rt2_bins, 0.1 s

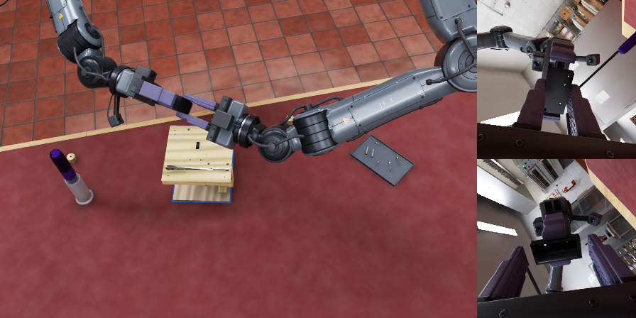R 397 -15 348, 0 100 0, -50 0 -87, 78. L 397 8 347, 1 -100 1, 86 1 -50, 29. Base. Camera 874 406 1078, -47 -28 -84, -46 89 -4

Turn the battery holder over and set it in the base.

0 128 128 128 128 128 128 152 128 128 128 128 128 128 254 128 128 128
